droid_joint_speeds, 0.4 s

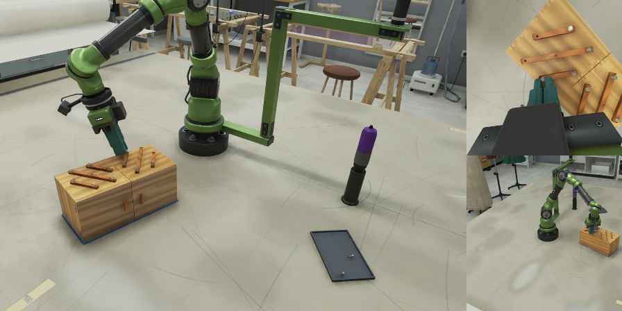R joints -27 23 -43 107 -129 -85 48, 351 -10 897, -17 22 -96, 77 63 0, 6. Camera 879 607 1348, -75 -42 -51, -52 85 6

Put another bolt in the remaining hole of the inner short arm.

[0.00, 0.01, 0.00, 0.01, 0.00, 0.02, -0.01, 1.00]
